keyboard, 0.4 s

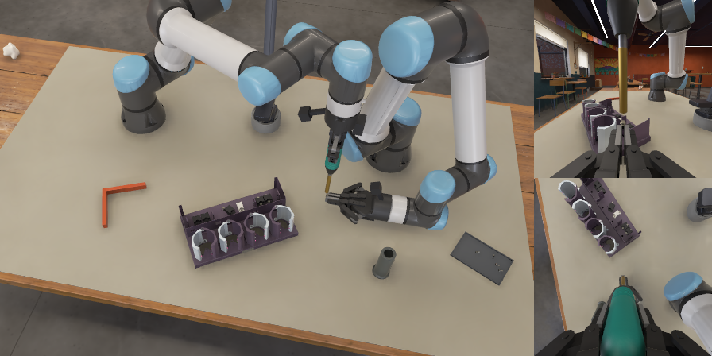R 168 904 743, -1 100 1, 27 -1 96, 36. L 191 1117 739, -98 0 19, 19 0 98, 2. Camera 2011, 0 81 59, 100 0 0

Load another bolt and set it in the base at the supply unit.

R> d2 f9 x10 L> x2
